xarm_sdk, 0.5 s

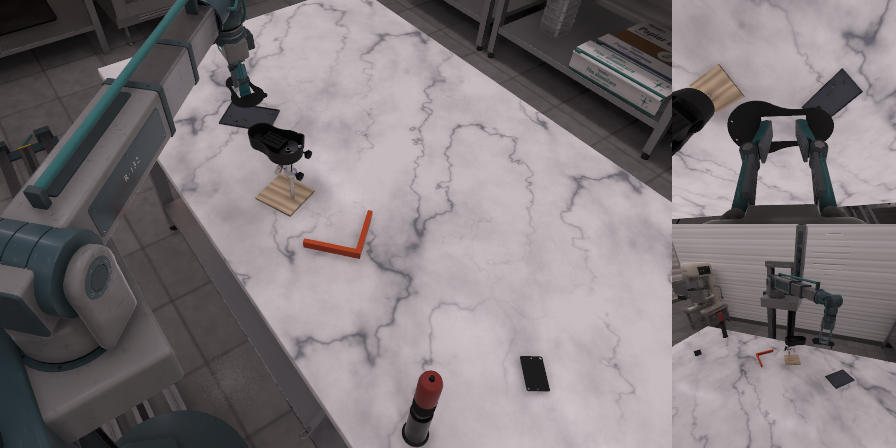R 562 467 211, 6 0 -100, 10 99 1, 33. Base. Camera 136 -548 972, 37 54 -76, 82 -57 0
arm.set_servo_cartesian([562.0, 467.4, 211.5, 179.5, 3.5, 174.0])
arm.set_gripper_position(295)
base.move(0.0, 0.0, 0.0)

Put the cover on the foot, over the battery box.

arm.set_servo_cartesian([550.1, 337.4, 239.3, 180.5, 0.6, 195.3])
arm.set_gripper_position(296)
base.move(0.0, 0.1, 0.0)
